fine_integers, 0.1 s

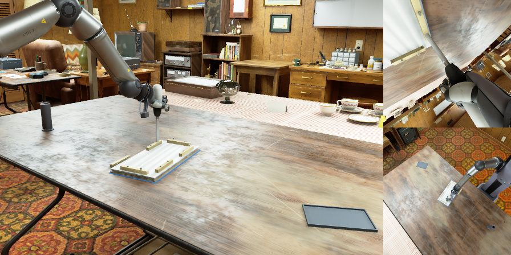R 677 -297 159, 83 -53 -20, 42 82 -39, 0, tips 31 55 86, 16 30 59, 5 28 61, -8 28 59. Base. Camera -295 -1114 438, 77 58 -27, 60 -80 1
67677,-29699,15908,1428,18236,-7001,0,3094,5463,8596,1642,2991,5943,458,2799,6124,-786,2777,5937,0,0,0

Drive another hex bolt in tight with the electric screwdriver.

67659,-29729,15557,1459,18204,-7018,0,2831,6107,8209,1670,3792,4545,456,3596,4323,-695,3473,3737,-6,24,1
